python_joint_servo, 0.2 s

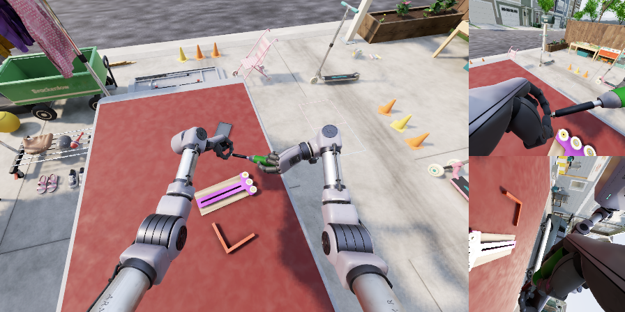R joints 43 8 57 80 -107 -155, 601 -111 996, 43 79 -44, -86 50 7, 23, tips 16 29 124, 22 66 125, 5 67 125, -12 43 56, -28 40 51. L joints 48 -9 44 35 -65 -5, 669 16 931, -26 -58 -77, -95 31 9, 0, tips 15 -39 108, 21 -51 110, 5 -45 63, -12 -43 56, -28 -40 51. Torso joints 528. Base. Head 0 58. Camera 229 0 1627, 53 0 -85, 0 -100 0
right.servo_j([0.748, 0.134, 1.001, 1.389, -1.874, -2.701])
right.gripper.move(0.023)
right.move_thumb(0.016, 0.029, 0.124)
right.move_index(0.022, 0.066, 0.125)
right.move_middle(0.005, 0.067, 0.125)
right.move_ring(-0.012, 0.043, 0.056)
right.move_little(-0.028, 0.040, 0.051)
left.servo_j([0.831, -0.165, 0.761, 0.615, -1.143, -0.087])
left.gripper.move(0.000)
left.move_thumb(0.015, -0.039, 0.108)
left.move_index(0.021, -0.051, 0.110)
left.move_middle(0.005, -0.045, 0.063)
left.move_ring(-0.012, -0.043, 0.056)
left.move_little(-0.028, -0.040, 0.051)
torso.move(0.528)
base.move(0.000, 0.000, 0.000)
head.move(-0.001, 1.012)

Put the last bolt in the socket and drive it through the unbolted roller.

right.servo_j([0.749, 0.134, 1.001, 1.389, -1.874, -2.700])
right.gripper.move(0.008)
right.move_thumb(0.019, 0.059, 0.112)
right.move_index(0.021, 0.048, 0.119)
right.move_middle(0.005, 0.052, 0.119)
right.move_ring(-0.012, 0.042, 0.056)
left.servo_j([0.832, -0.165, 0.760, 0.615, -1.142, -0.087])
left.move_thumb(0.019, -0.048, 0.104)
left.move_index(0.020, -0.042, 0.104)
left.move_ring(-0.012, -0.043, 0.057)
left.move_little(-0.028, -0.040, 0.052)
head.move(0.001, 1.012)
